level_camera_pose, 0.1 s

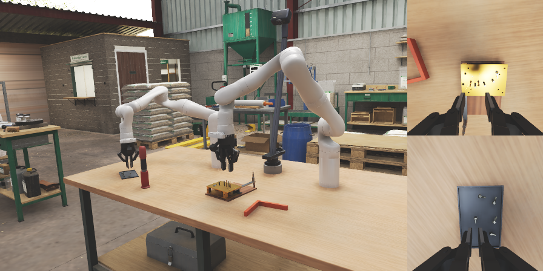R -460 474 1828, 0 100 0, -94 0 -33, 11. L 86 392 1398, 0 100 0, -70 0 72, 35. Camera 1297, -1 18 98, 100 5 0
R385619707500600500406500467011 L522598600500600500430500572035

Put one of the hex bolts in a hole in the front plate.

hold
